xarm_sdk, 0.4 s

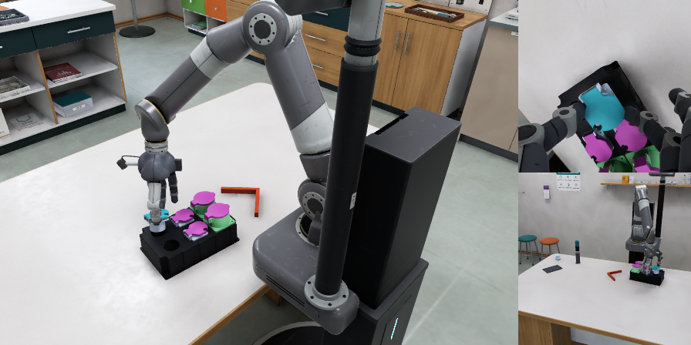R 469 209 135, -14 20 -97, 71 -66 -24, 50, tips 0 -38 175, 30 94 176, 0 35 178, -30 94 176. Base. Camera -377 686 915, 57 -59 -57, -71 -70 1
arm.set_servo_cartesian([468.8, 208.5, 134.9, -166.2, -2.7, 46.5])
arm.set_gripper_position(277)
arm.move_thumb(0.0, -37.7, 175.4)
arm.move_index(30.3, 94.2, 176.5)
arm.move_middle(0.0, 35.2, 177.7)
arm.move_ring(-30.3, 94.3, 176.3)
base.move(0.0, 0.0, 0.0)

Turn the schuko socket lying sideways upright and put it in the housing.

arm.set_servo_cartesian([469.6, 208.6, 130.9, -166.2, -3.0, 46.4])
arm.set_gripper_position(193)
arm.move_thumb(0.0, -23.8, 172.4)
arm.move_middle(0.0, 14.9, 172.5)
arm.move_ring(-30.3, 94.3, 176.7)
